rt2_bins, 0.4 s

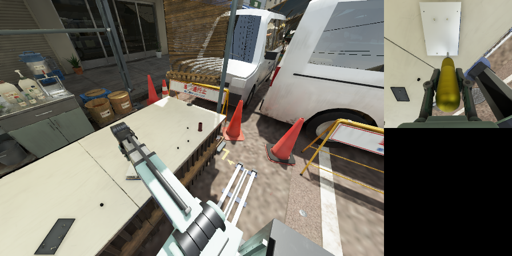R 605 -90 219, -1 1 -100, -78 -63 0, 35. Base. Head -54 39. Camera 6 101 871, 46 -63 -63, -81 -59 0

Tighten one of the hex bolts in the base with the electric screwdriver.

0 130 127 124 128 128 128 255 128 128 128 128 128
